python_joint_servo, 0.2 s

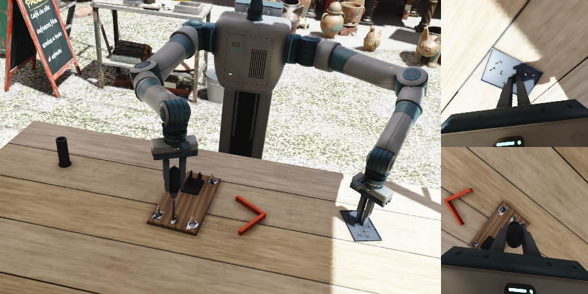R joints 85 13 -73 53 -104 99 10, 781 -121 172, 0 0 -100, 46 -89 0, 33. L joints 98 59 -125 87 96 -65 167, 594 503 16, -4 3 -100, -63 -78 0, 11. Torso joints 656. Base. Camera 1760 149 982, -83 -12 -54, -19 98 8
right.servo_j([1.486, 0.222, -1.275, 0.917, -1.807, 1.733, 0.182])
right.gripper.move(0.033)
left.servo_j([1.717, 1.028, -2.180, 1.518, 1.670, -1.141, 2.910])
left.gripper.move(0.011)
torso.move(0.656)
base.move(0.000, 0.000, 0.000)

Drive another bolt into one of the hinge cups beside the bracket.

right.servo_j([1.488, 0.227, -1.275, 0.924, -1.806, 1.735, 0.184])
right.gripper.move(0.023)
